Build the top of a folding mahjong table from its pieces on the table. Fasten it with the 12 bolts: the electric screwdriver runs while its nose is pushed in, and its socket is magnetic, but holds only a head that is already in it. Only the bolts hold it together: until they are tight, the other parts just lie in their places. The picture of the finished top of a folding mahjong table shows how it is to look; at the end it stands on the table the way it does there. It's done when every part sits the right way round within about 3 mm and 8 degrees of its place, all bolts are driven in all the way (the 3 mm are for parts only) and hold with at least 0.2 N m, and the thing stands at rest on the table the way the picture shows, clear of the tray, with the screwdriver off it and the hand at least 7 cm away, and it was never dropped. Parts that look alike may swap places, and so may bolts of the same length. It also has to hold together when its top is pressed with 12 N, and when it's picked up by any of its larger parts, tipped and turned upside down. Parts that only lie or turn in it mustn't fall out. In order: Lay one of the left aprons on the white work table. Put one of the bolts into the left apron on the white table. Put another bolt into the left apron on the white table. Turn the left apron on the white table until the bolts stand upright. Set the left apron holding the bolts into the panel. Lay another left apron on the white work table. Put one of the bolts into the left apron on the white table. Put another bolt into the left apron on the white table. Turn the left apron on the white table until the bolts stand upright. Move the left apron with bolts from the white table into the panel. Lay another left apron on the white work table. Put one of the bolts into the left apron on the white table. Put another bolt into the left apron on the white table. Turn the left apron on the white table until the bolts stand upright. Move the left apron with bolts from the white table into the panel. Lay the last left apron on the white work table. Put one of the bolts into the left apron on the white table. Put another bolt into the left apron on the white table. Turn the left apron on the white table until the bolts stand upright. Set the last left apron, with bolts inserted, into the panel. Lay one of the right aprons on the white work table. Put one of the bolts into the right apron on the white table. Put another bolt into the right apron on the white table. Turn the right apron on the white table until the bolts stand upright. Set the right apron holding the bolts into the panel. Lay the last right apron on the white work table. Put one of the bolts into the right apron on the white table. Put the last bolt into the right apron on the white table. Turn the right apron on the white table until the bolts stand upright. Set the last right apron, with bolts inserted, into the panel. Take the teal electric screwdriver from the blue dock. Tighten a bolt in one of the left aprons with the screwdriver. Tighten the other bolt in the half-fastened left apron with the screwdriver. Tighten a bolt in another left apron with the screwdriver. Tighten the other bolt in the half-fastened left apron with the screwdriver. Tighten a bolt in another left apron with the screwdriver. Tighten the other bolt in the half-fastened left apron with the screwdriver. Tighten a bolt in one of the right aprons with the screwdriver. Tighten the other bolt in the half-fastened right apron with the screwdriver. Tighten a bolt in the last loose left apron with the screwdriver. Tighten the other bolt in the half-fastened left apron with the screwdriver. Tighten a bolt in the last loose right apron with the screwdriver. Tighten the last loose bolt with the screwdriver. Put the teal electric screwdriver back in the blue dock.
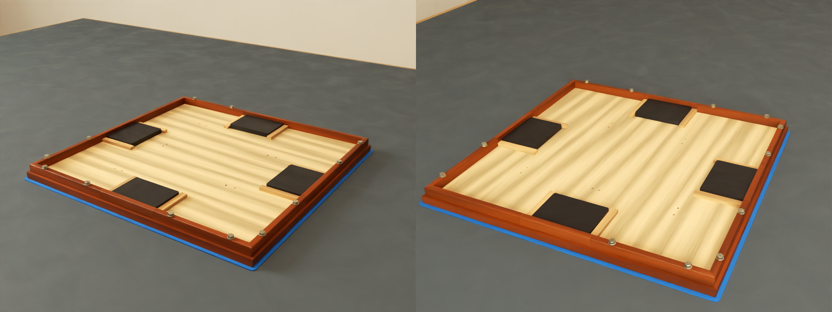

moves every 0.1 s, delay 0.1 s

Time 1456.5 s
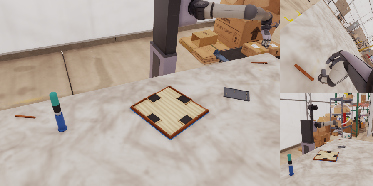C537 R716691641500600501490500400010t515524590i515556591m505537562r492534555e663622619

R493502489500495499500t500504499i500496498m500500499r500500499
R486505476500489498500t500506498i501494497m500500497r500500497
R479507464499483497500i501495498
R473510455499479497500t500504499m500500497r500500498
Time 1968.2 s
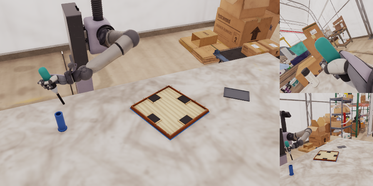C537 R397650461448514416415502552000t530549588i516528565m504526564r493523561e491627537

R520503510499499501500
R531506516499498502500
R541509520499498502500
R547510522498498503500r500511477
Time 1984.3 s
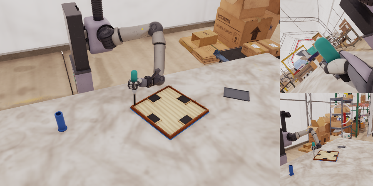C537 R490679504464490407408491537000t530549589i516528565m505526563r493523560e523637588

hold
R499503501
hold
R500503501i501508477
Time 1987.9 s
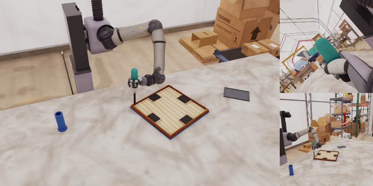C537 R491676505463489408408491538000t530549589i516528565m504526563r493523560e522633587

R499503500
R499503500
R499502501
R499502501
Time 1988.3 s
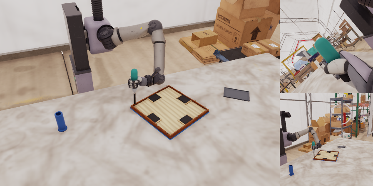C537 R491677505463490408408491538000t530549589i516528565m504526563r493523560e522633586

hold
hold
hold
hold
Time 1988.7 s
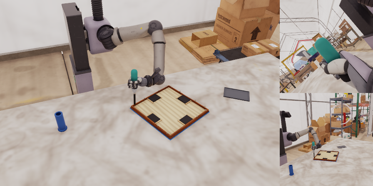C537 R490678505463490408408491538000t530549589i516528565m504526563r493523560e522634586

hold
hold
hold
hold
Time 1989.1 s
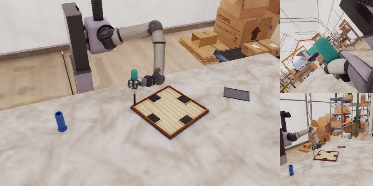C537 R490678505463490408408491538000t530549589i516528565m504526563r493523560e522634586

R499500501
R499501501
R499502500
R499502500
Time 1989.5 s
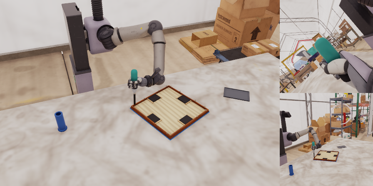C537 R490678505463490408408491538000t530549589i516528565m504526563r493523560e522634586

R499502500
R499502500
hold
R500502501
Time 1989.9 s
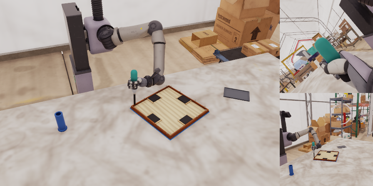C537 R490678504463490408408491538000t530549589i516528565m504526563r493523560e522634586

R500502501
hold
R500502500
hold
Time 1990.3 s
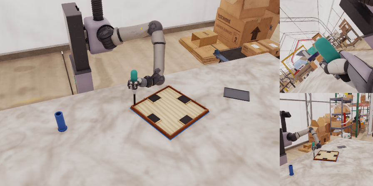C537 R490679505463490408408491538000t530549589i516528565m505526563r493523560e522634585

R500503501m501513483
hold
R499502501
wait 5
Rm500513482e495491482
R500499501
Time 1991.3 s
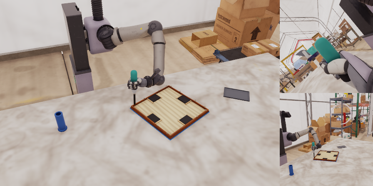C537 R490679505463491408408491538000t530549589i516528565m505526564r493523560e522634585

R500496501
R500495501
R500495502
R500493502
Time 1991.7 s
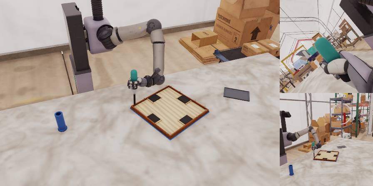C537 R490678505463490408408491538000t530549589i516528565m505526564r493523560e520630582

R499491501
R499490501
hold
hold
